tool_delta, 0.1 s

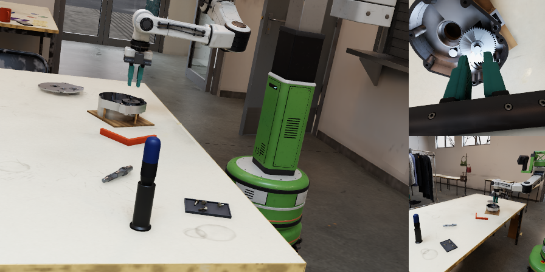R -187 412 2019, -2 100 0, 98 2 20, 20. Base. Camera 553, 5 27 96, 99 -17 0

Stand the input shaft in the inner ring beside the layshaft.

R500500497 B500500500
